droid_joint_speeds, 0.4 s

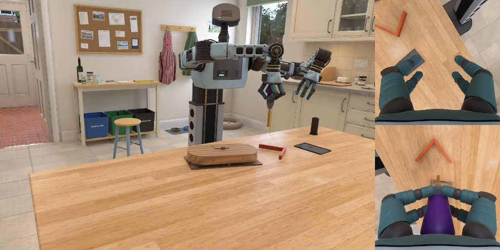R joints 101 15 -95 73 100 -91 62, 532 -40 1014, 1 -1 -100, 100 -9 1, 6, tips 19 -11 108, 19 12 108, -19 14 109, -19 -13 108. L joints 53 67 -37 106 102 -109 8, 407 295 1012, -17 -29 -94, -87 50 0, 62, tips 18 39 131, 19 -39 131, -19 -39 131, -19 39 131. Torso joints 686. Base. Camera 1530 -949 1228, -87 43 -25, 44 90 2

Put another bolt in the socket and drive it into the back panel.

[0.00, -0.01, 0.00, -0.01, 0.00, 0.00, 0.00, 1.00, 0.000, 0.000, 0.000, 0.000, 0.000, 0.000, 0.000, 0.000, 0.000, 0.000, 0.000, 0.000, 0.00, 0.00, 0.00, -0.01, 0.00, 0.00, -0.01, 0.44, 0.000, 0.000, 0.000, 0.000, 0.000, 0.000, 0.000, 0.000, 0.000, 0.000, 0.000, 0.000, 0.000, -0.002, -0.036, -0.319]
